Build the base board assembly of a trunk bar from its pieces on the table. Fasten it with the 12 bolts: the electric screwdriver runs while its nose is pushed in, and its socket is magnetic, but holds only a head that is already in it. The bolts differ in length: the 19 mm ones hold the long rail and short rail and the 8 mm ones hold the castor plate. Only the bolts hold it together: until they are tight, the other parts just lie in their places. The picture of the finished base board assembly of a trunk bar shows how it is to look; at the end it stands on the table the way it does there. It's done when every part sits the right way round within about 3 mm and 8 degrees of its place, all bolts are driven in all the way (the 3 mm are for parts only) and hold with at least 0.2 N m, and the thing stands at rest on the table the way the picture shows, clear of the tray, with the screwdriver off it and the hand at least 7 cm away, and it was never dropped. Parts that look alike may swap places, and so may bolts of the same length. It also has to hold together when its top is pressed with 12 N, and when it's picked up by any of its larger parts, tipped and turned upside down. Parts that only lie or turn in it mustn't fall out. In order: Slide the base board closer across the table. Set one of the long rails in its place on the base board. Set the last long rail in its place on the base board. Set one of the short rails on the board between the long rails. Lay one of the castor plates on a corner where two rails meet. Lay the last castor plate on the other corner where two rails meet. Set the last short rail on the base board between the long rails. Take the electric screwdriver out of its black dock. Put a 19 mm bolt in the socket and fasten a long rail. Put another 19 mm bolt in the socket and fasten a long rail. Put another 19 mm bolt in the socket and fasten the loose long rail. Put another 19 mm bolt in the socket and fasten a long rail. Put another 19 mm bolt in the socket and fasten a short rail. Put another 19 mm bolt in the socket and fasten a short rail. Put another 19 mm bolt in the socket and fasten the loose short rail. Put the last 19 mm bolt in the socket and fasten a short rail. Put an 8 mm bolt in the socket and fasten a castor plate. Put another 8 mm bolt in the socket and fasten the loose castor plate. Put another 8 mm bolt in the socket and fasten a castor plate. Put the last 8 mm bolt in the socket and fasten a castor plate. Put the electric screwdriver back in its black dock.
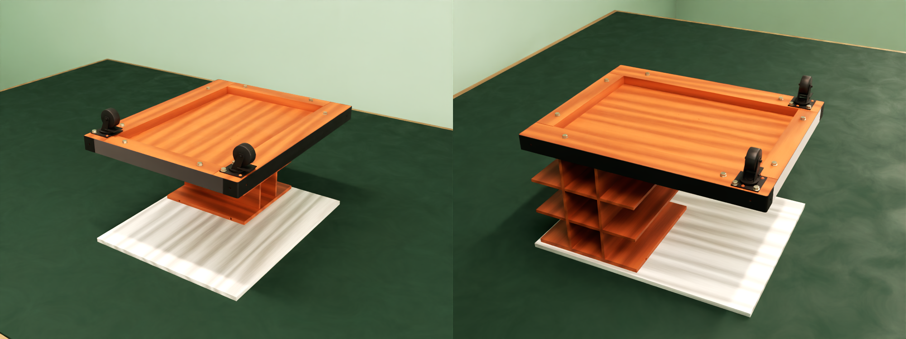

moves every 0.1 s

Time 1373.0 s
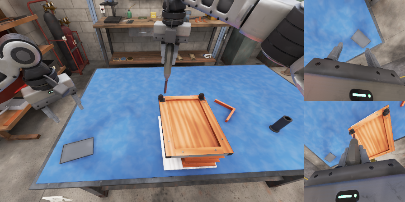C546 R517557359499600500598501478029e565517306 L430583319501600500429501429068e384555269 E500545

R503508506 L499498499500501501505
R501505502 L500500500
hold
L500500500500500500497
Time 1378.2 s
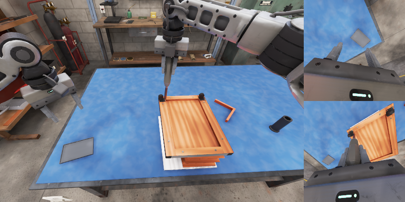C546 R518568359499600501598501478029e567523307 L430583318500600500428500430070e384554270 E500545

R499505500
R499504500
hold
R500500499
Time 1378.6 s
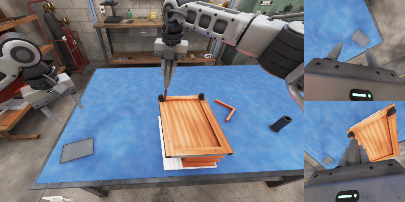C546 R518570359500600501598501478029e567524307 L430583318500600500428500430070e384554270 E500545

hold
hold
hold
hold
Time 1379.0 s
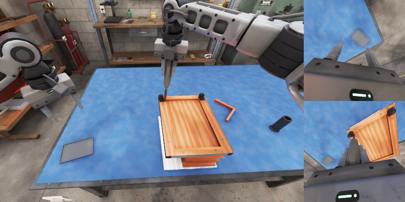C546 R518570359500600501598501478029e568524307 L430583318500600500428500430070e384554270 E500545

hold
hold
R500502500
R500504500
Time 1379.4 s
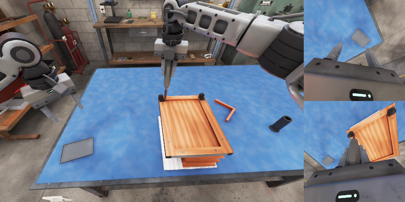C546 R518571359500600501598501478029e568524307 L430583318500600500428500430070e384554270 E500545

R500504500
R500505500499500500500
R500506500
R500506499
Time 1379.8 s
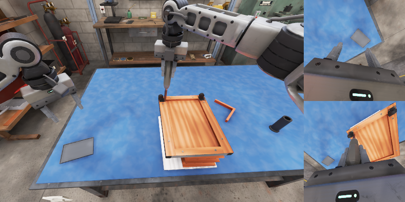C546 R518571359499600501597501478029e567525307 L430583319500600500428500430070e384554270 E500545

R500506499
hold
hold
hold
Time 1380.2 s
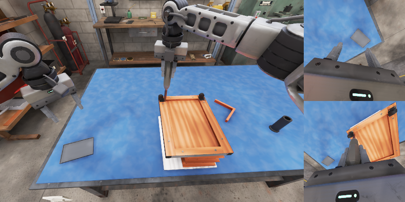C546 R518572359499600501598501478029e568525307 L430583319500600500428500430070e384555270 E500545

hold
hold
R500505500
R500506500
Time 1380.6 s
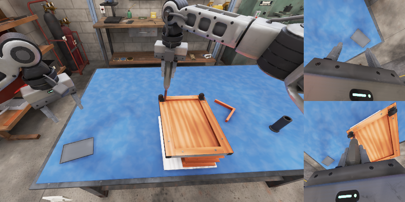C546 R518572359499600501598501478029e568525307 L430583319500600500428500430070e384554270 E500545

hold
R500506499
R500506499
R500507500
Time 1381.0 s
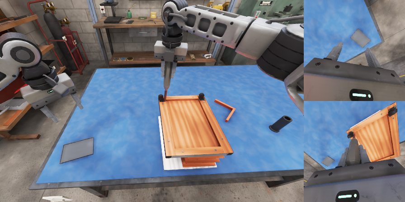C546 R518572359500600501598501478029e568525307 L430583319500600500428500430070e384554270 E500545

hold
hold
R500507499
hold
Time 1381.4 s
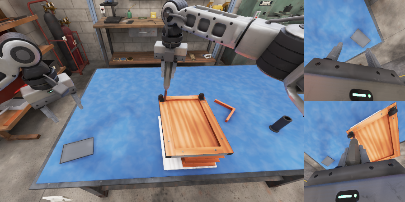C546 R518572360500600501598501478029e568525307 L430583319500600500428500430070e384555270 E500545

hold
R500507500
hold
hold
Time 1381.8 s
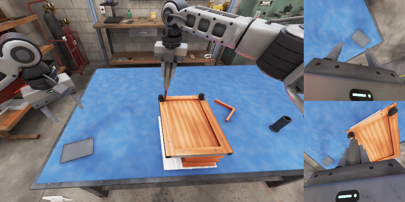C546 R518572360500600501598501478029e568525307 L430583319500600500428500430070e384555270 E500545

hold
hold
R500507500
hold
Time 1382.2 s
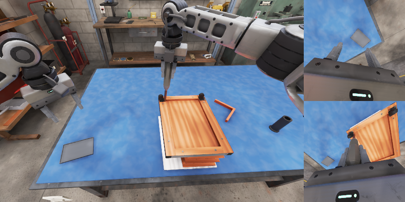C546 R518572360500600501598501478029e567525307 L430583319500600500428500430070e384554270 E500545

hold
R500508499
hold
hold
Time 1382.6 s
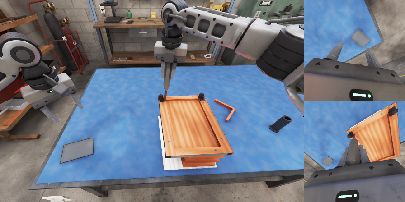C546 R518573359500600501598500478029e568525307 L430583319500600500428500430070e384554270 E500545

hold
R500508500 L500500501
hold
hold
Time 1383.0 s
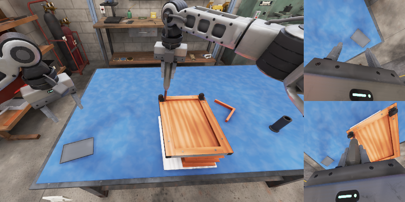C546 R518573360500600501598500478029e568525307 L430583319500600500429500430070e384554270 E500545

hold
hold
hold
hold
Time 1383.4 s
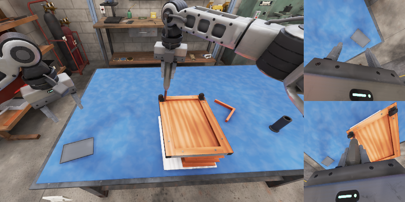C546 R518573360500600501598500478029e567525307 L430583319500600500429500430070e384554270 E500545

R500509500
hold
hold
R500508500
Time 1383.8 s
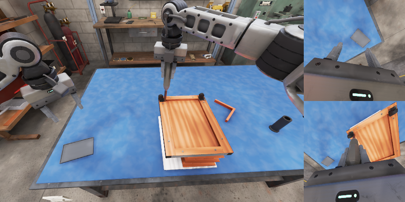C546 R518573360500600501598500478029e567525307 L430583319500600500428500430070e384555270 E500545

hold
hold
hold
hold
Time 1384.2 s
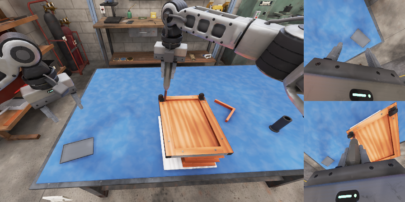C546 R518573360500600501598500478029e567525307 L430583319500600500428500430070e384554270 E500545

hold
R500509500
hold
hold
